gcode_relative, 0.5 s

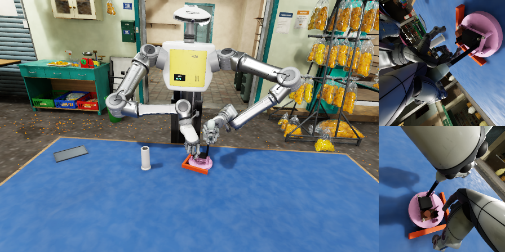R 500 48 56, -11 -7 -99, 86 50 -14, 43, tips 12 10 131, 16 91 132, 7 47 80, -11 43 71. L 568 144 169, 98 8 -17, -6 99 14, 0, tips 19 -52 133, 17 -66 134, 7 -40 77, -10 -35 70. Base. Camera 1391 39 628, -90 -1 -43, -3 100 5

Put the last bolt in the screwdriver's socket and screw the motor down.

T1 G91 G1 X0.0 Y0.0 Z0.0 A0.0 B0.0 C0.0 S42.4
T2 G91 G1 X0.0 Y0.0 Z0.0 A0.0 B0.0 C0.0 S0.5
